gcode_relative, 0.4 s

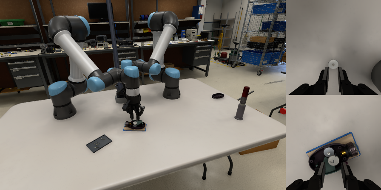R 380 17 76, 1 0 -100, -72 -69 -1, 32. L 148 37 60, 1 0 -100, -90 -43 -1, 18. Camera 1144 -149 581, -87 25 -43, 30 95 -4

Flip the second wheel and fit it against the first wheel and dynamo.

T1 G91 G1 X0.0 Y0.0 Z9.4
T2 G91 G1 X-0.1 Y1.0 Z-2.1 A0.1 B0.0 C-15.9 S18.0
